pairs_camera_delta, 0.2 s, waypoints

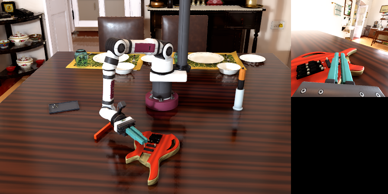R -9 167 1169, 64 43 -64, -77 28 -58, 6. Camera 1467, -1 -91 -42

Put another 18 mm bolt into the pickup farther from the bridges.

position x=+0 y=+4 z=+2 rotation rx=+0.4 ry=+0.3 rz=-0.5 grip=-3
